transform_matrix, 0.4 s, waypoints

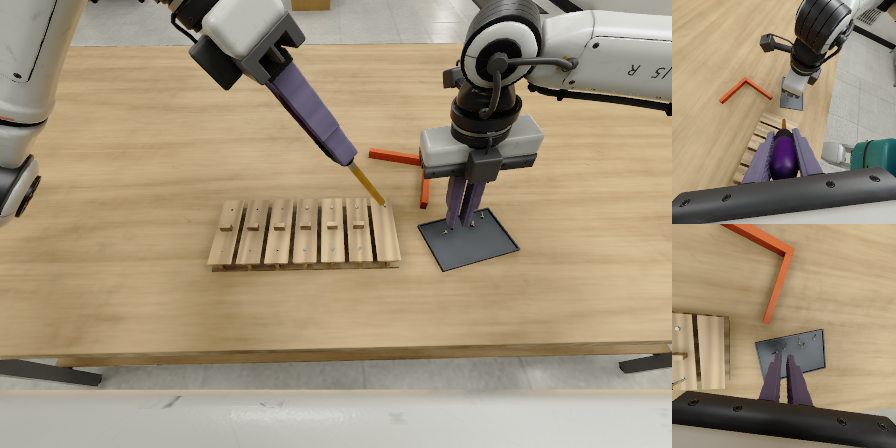R 412 -203 51, -5 -19 -98, -2 -98 20, 10. L 405 0 205, 0 -55 -83, -85 -44 29, 31. Base. Camera 142 0 416, 58 0 -82, 0 -100 0
right matrix: 0.998 -0.024 -0.054 0.412 -0.034 -0.980 -0.195 -0.203 -0.048 0.196 -0.979 0.051; gripper: 0.010
left matrix: 0.531 -0.848 0.000 0.405 -0.708 -0.443 -0.550 0.000 0.467 0.292 -0.835 0.205; gripper: 0.031
base: 0.000 0.000 0.000

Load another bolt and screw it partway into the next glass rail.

right matrix: 0.819 -0.568 -0.083 0.407 -0.572 -0.819 -0.044 -0.193 -0.043 0.084 -0.996 0.054
left matrix: 0.531 -0.848 0.000 0.405 -0.708 -0.443 -0.551 0.001 0.467 0.292 -0.835 0.205; gripper: 0.000
